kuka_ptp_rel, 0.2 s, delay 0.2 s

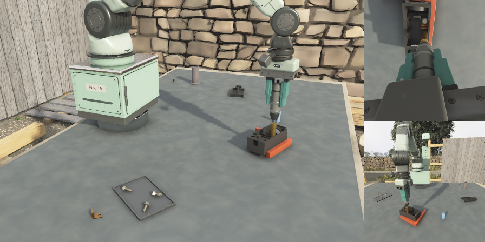R joints 7 49 12 88 -14 44 -68, 553 -18 165, 2 -1 -100, 99 -17 2, 30. Camera 638 -919 476, -36 84 -40, 92 39 -1

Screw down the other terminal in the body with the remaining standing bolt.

PTP_REL {A1 0.31, A2 1.08, A3 0.30, A4 -1.55, A5 0.31, A6 1.38, A7 -0.60}
GRIP(20.1)
